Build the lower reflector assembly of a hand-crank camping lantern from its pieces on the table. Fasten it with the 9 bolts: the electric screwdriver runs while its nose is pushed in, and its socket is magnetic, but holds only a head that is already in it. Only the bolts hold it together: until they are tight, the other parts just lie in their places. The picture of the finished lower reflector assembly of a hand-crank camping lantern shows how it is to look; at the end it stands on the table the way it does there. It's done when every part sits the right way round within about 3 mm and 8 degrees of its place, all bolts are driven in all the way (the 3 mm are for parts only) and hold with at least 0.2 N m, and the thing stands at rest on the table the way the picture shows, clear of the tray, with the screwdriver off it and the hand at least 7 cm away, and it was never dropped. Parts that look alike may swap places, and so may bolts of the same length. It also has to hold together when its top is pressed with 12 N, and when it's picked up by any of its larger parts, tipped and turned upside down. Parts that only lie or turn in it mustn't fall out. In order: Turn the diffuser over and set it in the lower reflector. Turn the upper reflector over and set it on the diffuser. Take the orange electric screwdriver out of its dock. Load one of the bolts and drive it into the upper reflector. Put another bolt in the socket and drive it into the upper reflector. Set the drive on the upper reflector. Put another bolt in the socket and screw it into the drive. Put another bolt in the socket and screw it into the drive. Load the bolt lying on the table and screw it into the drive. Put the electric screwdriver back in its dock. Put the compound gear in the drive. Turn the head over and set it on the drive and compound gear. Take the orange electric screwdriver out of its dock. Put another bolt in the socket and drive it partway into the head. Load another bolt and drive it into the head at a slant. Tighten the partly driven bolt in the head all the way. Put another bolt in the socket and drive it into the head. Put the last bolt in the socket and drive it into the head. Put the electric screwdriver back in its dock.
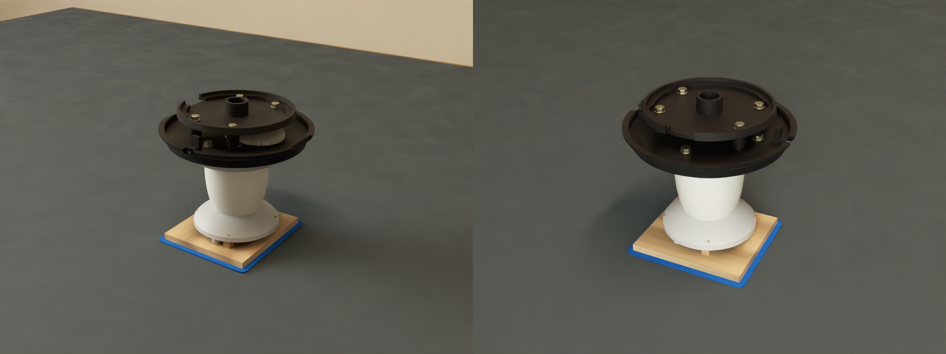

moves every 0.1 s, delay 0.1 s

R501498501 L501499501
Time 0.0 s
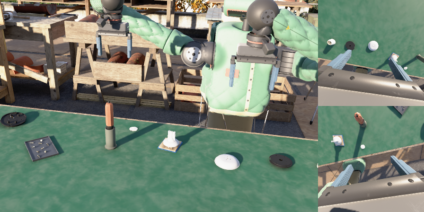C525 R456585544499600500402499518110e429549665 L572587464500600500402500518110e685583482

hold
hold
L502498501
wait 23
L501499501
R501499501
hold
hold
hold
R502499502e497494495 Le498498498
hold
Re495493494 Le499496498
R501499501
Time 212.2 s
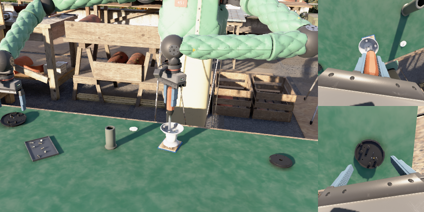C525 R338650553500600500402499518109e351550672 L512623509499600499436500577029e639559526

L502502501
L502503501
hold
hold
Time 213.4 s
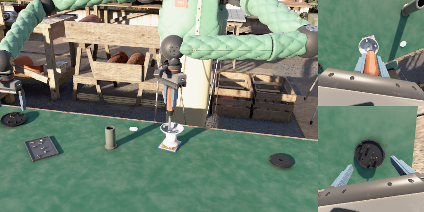C525 R338650553500600500402499518109e351550672 L512623509499600499436500577029e639560526

L502499502
L502498502
hold
L502499502
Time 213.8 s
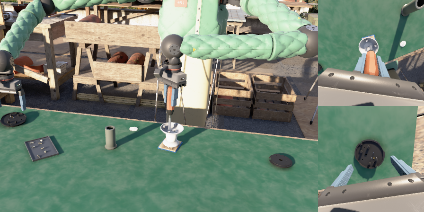C525 R338650553500600500402499518109e351550672 L512622509499600499436500577029e639559526

hold
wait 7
L502499501
L502499500502500500500
L503500498504500502500
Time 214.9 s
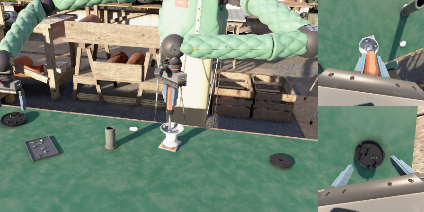C525 R338650553500600500402499518109e351550672 L512622509498600500436499577029e640559526

L506500495506500504500
L508500493508501506500e506506504
L510501490510501507500
L510502489511500508500
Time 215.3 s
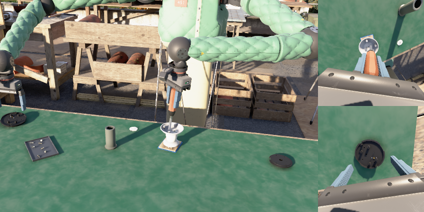C525 R338650553499600500402499518109e351549672 L515623505489599513438483576029e645562529

L511503489511499508500
L510503490511500508500
L510504490511501508500
L509503492510500507500
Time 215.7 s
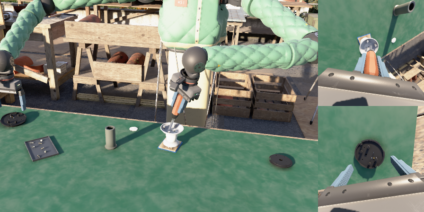C525 R338650553500600500402499518109e351549672 L518624501476592530441461571029e650568532

L508502494508500506500
L506498496505501504500
L505493497503501502500
L504490498502500501500
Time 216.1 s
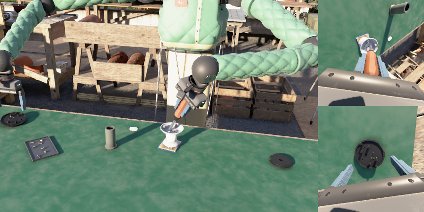C525 R338650553500600500402499518109e351549672 L520624499470587539445451567029e652571534

L502488498
R501498501 L502488498e493494495
L502491499
L502494500
